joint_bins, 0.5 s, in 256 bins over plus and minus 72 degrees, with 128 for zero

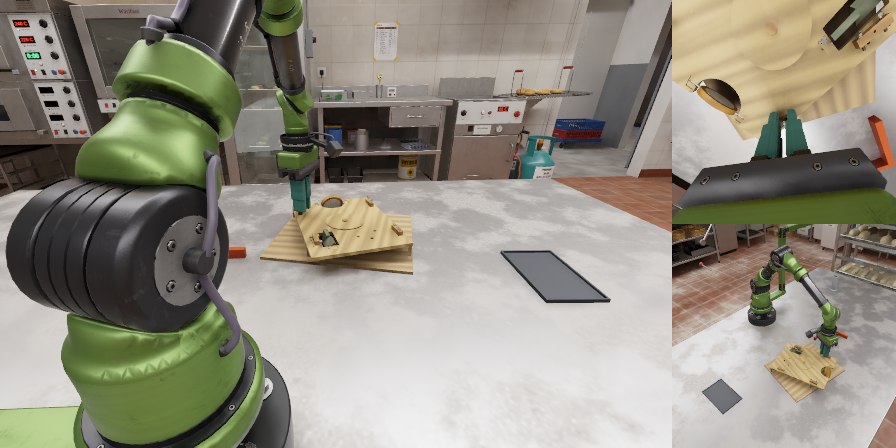R joints 18 39 15 89 -29 62 -84, 473 -64 59, 0 0 -100, -92 38 0, 12. Camera -174 -122 314, 90 -2 -43, -3 -100 -1

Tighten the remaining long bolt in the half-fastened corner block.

137 131 142 126 115 132 62 31
